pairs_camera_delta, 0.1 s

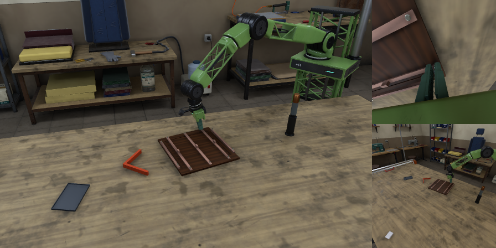R 80 29 1661, 21 81 54, -30 -48 83, 6. Base. Camera 874, -1 -87 -50

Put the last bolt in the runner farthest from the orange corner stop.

position x=+0 y=+3 z=+1 grip=-6 | base forward=+0 left=+0 turn_left=+0.0
